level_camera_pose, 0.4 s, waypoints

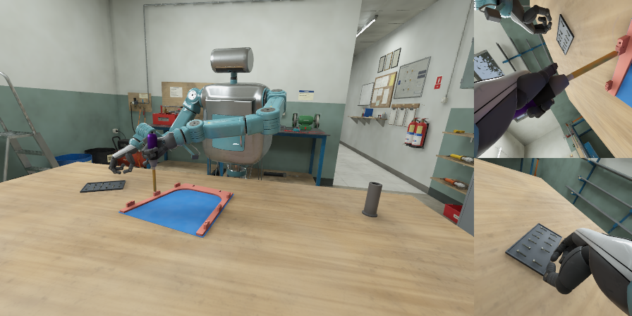R -495 320 906, 10 95 -28, -93 -1 -37, 0, tips 18 36 106, 19 57 108, 6 44 74. L -317 192 707, -39 38 -84, 90 -4 -43, 0, tips 65 -96 79, 21 -30 77, 5 -27 63. Base. Camera 353, 1 24 97, 100 -4 0
R376580476510595472407499463000t500500500i500500500m500500500 L421548427461538416590496457000t500500500i500500500m500500500 B500500500

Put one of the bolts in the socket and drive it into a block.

R376580477t500501500i499500500 L421549427461538416590497457000t499500501i500499493m500495495
